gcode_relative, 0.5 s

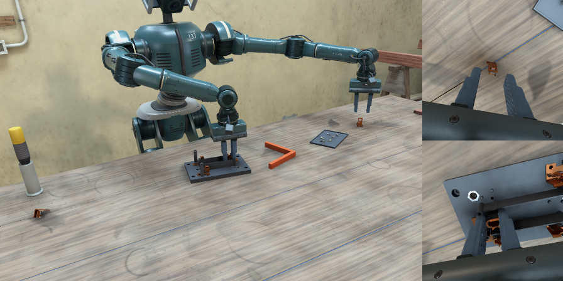R 486 14 39, 0 0 -100, -19 -98 0, 18. L 458 638 79, 1 0 -100, -73 -68 -1, 34. Base. Camera 1364 -434 529, -84 37 -40, 43 90 -6

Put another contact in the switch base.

T1 G91 G1 X0.0 Y0.0 Z-5.6 A0.0 B0.0 C0.0 S8.3
